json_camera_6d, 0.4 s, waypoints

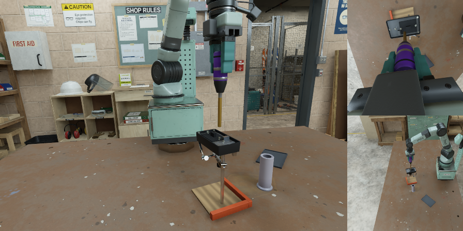R 124 -124 485, 4 97 24, -37 -21 91, 36. Camera 391, -4 -97 -24
{"arm": {"position": [0.124, -0.124, 0.485], "rotation": [-0.929, 0.126, -0.348, -0.368, -0.208, 0.906], "gripper": 0.036}}

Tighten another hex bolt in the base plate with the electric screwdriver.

{"arm": {"position": [0.115, -0.130, 0.535], "rotation": [-0.936, 0.124, -0.329, -0.350, -0.220, 0.911], "gripper": 0.026}}
